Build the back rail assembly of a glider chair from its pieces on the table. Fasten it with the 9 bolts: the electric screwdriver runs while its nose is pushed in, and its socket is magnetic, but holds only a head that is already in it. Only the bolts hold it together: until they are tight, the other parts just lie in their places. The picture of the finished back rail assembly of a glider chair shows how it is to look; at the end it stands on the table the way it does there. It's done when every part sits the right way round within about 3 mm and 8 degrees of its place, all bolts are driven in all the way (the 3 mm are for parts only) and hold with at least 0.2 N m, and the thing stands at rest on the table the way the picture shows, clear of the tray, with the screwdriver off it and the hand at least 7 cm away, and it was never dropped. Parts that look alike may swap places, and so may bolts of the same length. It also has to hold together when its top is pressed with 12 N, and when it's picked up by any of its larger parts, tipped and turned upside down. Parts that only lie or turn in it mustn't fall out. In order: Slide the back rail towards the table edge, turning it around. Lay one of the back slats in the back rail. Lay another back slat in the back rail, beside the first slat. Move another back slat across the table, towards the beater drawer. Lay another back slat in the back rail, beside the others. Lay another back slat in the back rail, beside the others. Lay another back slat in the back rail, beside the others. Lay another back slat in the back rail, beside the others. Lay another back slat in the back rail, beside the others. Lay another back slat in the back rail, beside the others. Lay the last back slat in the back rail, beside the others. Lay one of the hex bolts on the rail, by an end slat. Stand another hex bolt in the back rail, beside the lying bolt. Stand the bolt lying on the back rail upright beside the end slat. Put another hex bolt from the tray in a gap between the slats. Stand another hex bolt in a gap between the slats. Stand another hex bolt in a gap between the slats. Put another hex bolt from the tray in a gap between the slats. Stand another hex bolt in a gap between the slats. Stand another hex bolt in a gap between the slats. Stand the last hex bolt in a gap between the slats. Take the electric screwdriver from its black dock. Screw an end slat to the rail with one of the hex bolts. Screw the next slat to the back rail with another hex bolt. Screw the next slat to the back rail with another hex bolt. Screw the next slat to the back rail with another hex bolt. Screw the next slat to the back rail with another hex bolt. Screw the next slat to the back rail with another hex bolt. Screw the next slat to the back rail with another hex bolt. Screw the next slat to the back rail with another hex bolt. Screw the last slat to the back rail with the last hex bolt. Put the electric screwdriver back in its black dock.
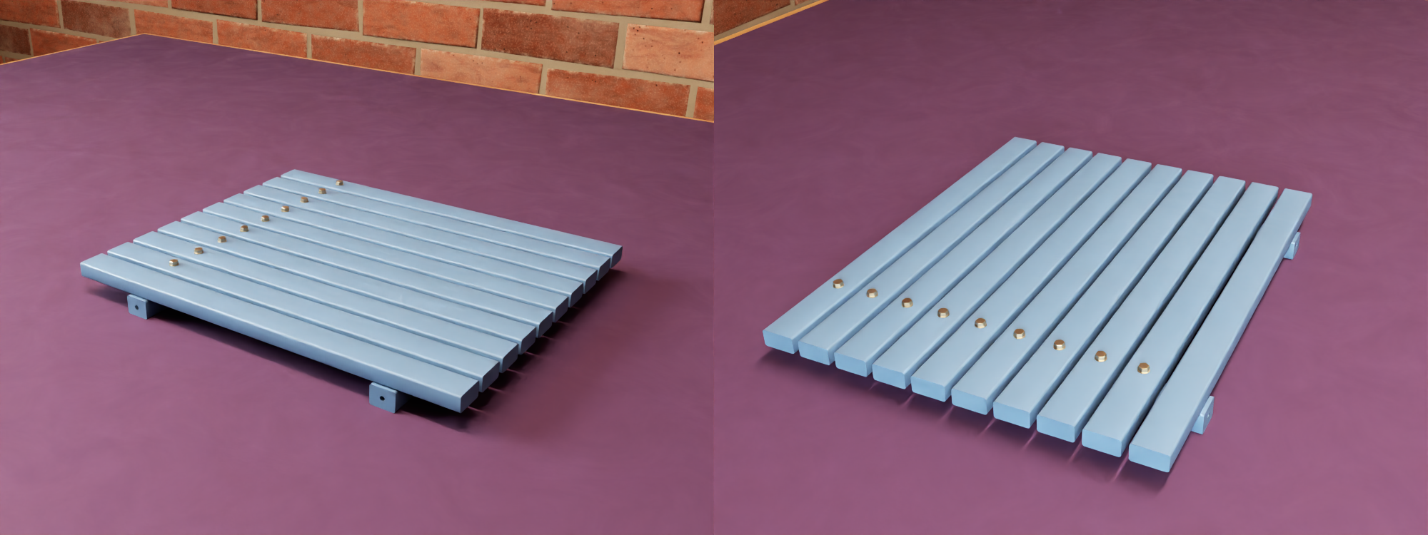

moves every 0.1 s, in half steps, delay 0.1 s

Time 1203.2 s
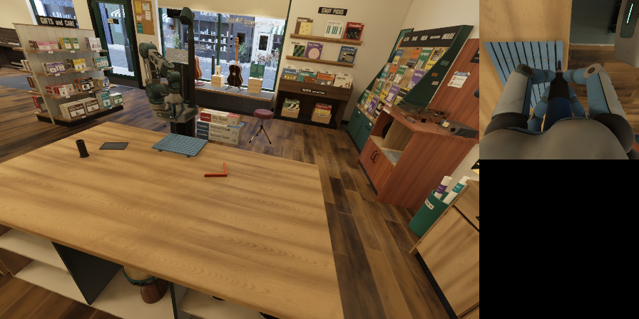C530 R396628602499600500585501552026t500477656i523500655m500522656r479500656e345531641

R497502503t499515493m494476486r528499483
Rt499515493i474499484m494476486r528499483e498498492
R500502498t499515493i474499484m494476486r528499483
R500502498t499515493i474499485m494476486r528499483
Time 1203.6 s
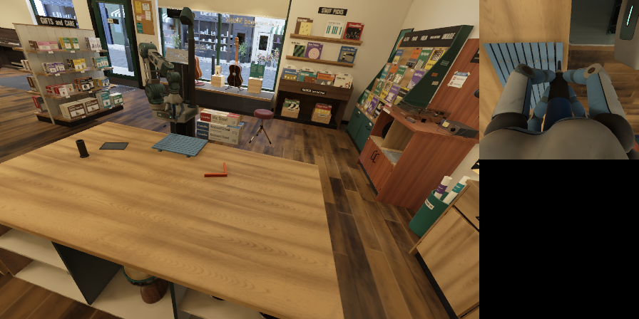C530 R395629602499600500585501552026t500477656i523500655m500522656r479500656e344531640

R502502500t499515493i474499485m494476486r528499483
Rt499515493i474499485m494476486r528499483
R500504500t499515493i474499484m494476486r528499483
R500506500t499515493i474499484m494476486r528499483
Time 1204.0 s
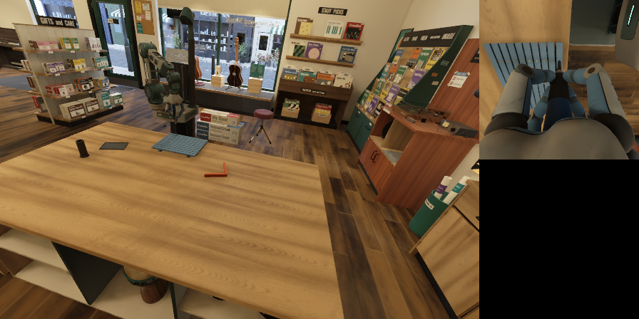C530 R396629602499600500585501552025t500477656i523500655m500522656r479500656e344531640

R500506500t499515492i474499484m494476486r528499483
R500506500t499515492i474499484m494476486r528499483
Rt499515492i474499484m494476486r528499483
Rt499515493i474499484m494476486r527499483
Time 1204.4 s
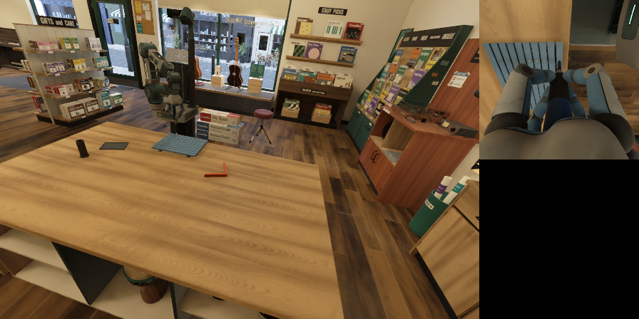C530 R396630602499600500585501552025t500477655i523500655m500522656r479500656e345531640

Rt499515493i474499484m494476486r528499483
Rt499515493i474499484m494476486r528499483
Rt499515493i474499485m494476486r528499483
Rt499515493i474499485m494476486r528499483
Rt499515493i474499484m494476486r528499483
Rt499515493i474499484m494476486r528499483
Rt499515493i474499485m494476486r528499483
Rt499515493i474499485m494476486r528499483
Rt499515493i474499485m494476486r528499483
Rt499515493i474499484m494476486r528499483
R500500498t499515493i474499484m494476486r528499483
Rt499515493i474499485m494476487r528499483
R500500498t499515493i474499485m494476487r528499483
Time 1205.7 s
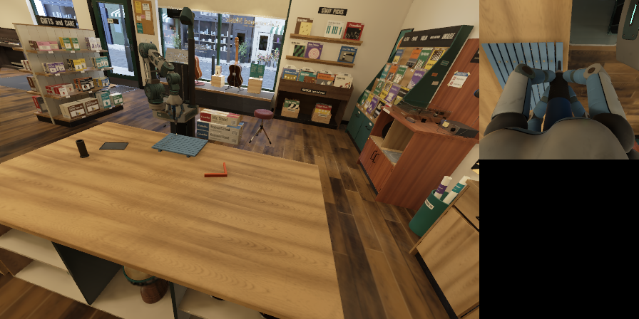C530 R396631602499600500585501552026t500477656i523500655m500522656r479500656e345531640

R500500498t499515492i474499484m494476486r528499482
Rt499515492i474499484m494476486r528499482
Rt499515493i474499485m494476486r528499483
Rt499515493i474499484m494476486r528499483
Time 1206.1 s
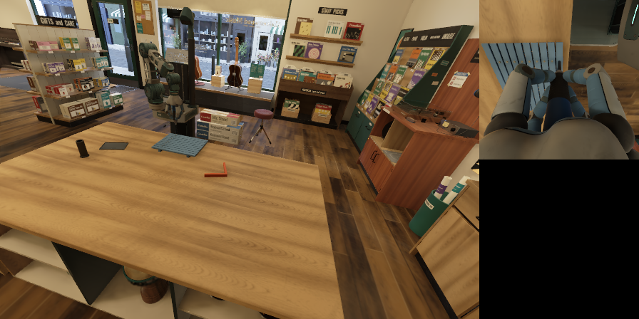C530 R395631602499600500585501552026t500477656i523500655m500522656r479500656e345531639

Rt499515493i474499484m494476486r528499483
Rt499515493i474499484m494476486r528499483
Rt499515493i474499485m494476486r528499483
R500502500t499515493i474499485m494476486r528499483
R500504500t499515493i474499485m494476486r528499483
R500504500t499515492i474499484m494476486r528499482
R500504500t499515492i474499484m494476486r528499482
R500506500t499515493i474499485m494476486r528499483
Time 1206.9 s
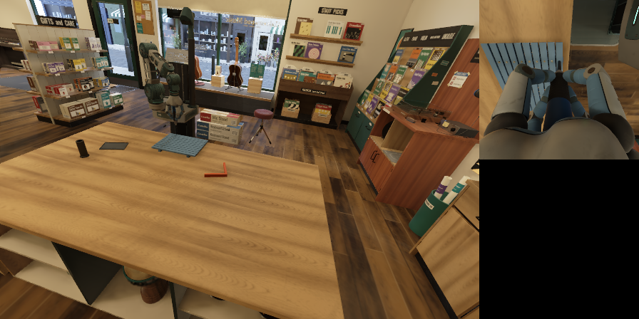C530 R396632602499600500585501552026t500477656i523500655m500522656r479500656e346531639

R500506500t499515493i474499484m494476486r527499483
R500506500t499515493i474499484m494476486r527499483
Rt499515493i474499484m494476486r528499483
R500506500t499515493i474499484m494476486r528499483
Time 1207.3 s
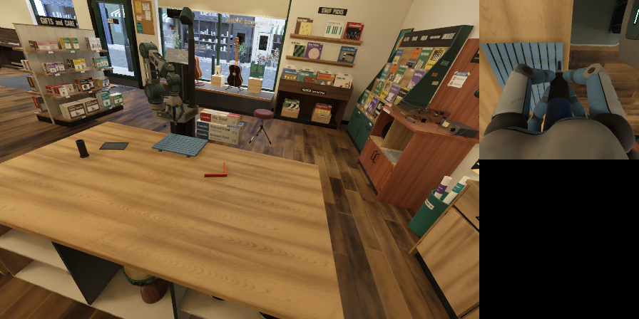C530 R396632601499600500585501552025t500477655i523500655m500522656r479500656e346531639

Rt499515493i474499484m494476486r527499483
R498506500t499515493i474499484m494476486r527499483
Rt499515493i474499484m494476486r528499483
R500506500t499515493i474499484m494476486r527499483
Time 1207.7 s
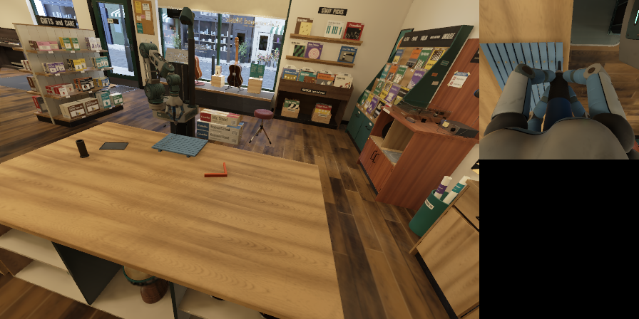C530 R396633602499600500585501552025t500477655i523500655m500522656r479500656e346531639

R500506500t499515493i474499484m494476486r527499483
Rt499515493i474499484m494476486r528499483
Rt499515493i474499484m494476486r528499483
Rt499515493i474499484m494476486r528499483
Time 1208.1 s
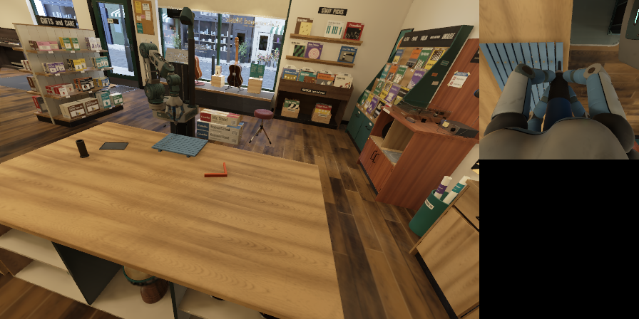C530 R396633602499600500585500552025t500477655i523500655m500522656r479500656e347531639

R500508498t499515493i474499484m494476486r527499483
Rt499515493i474499484m494476486r527499483
Rt499515493i474499484m494476486r528499483
Rt499515493i474499484m494476486r528499483
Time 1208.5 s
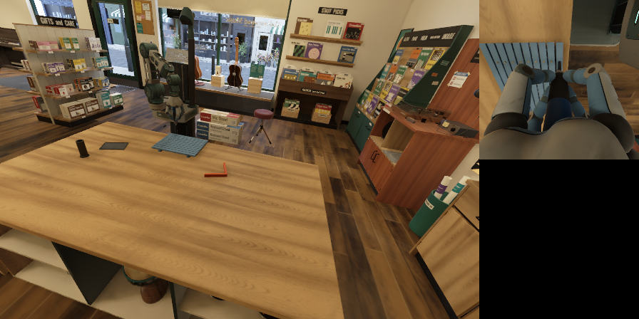C530 R396633602499600501585500552025t500477655i523500655m500522656r479500656e347531639

R498506500t499515493i474499484m494476486r528499483
Rt499515493i474499484m494476486r527499483
Rt499515493i474499485m494476486r527499484
Rt499515493i474499485m494476486r527499484
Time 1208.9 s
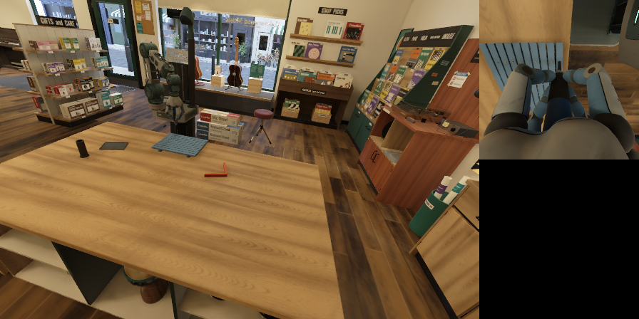C530 R396633602499600501585500552025t500477655i523500655m500522656r479500656e346531639

Rt499515493i474499484m494476486r528499483
Rt499515493i474499484m494476486r528499483
R500508498t499515493i474499484m494476486r527499483
Rt499515493i474499485m494476486r527499484
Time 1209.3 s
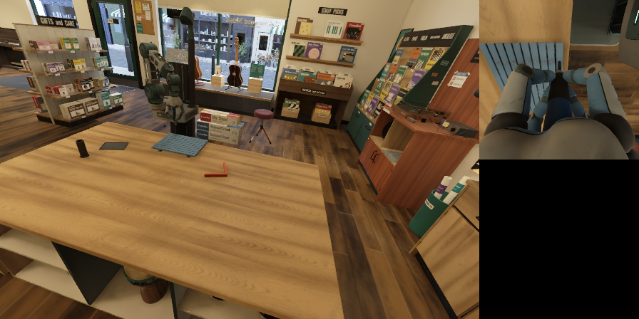C530 R396633602499600500585500552025t500477655i523500655m500522656r479500656e346531639

Rt499515493i473499484m494476486r528499483
Rt499515493i473499484m494476486r528499483
Rt499515493i473499484m494476486r528499483
Rt499515493i473499485m494476486r527499484
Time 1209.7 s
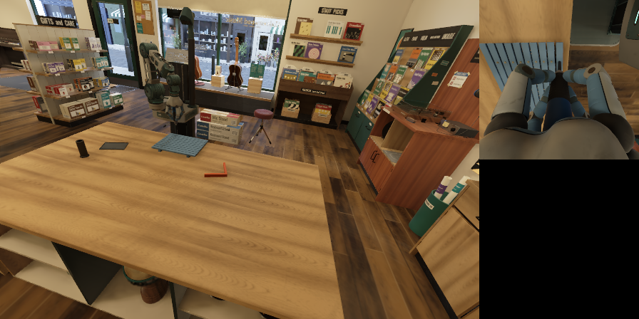C530 R396633602499600501585500552025t500477655i523500655m500522656r479500656e347531639

Rt499515493i473499485m494476486r527499484
Rt499515493i473499484m494476486r528499483
Rt499515493i473499484m494476486r528499483
Rt499515493i473499484m494476486r528499483
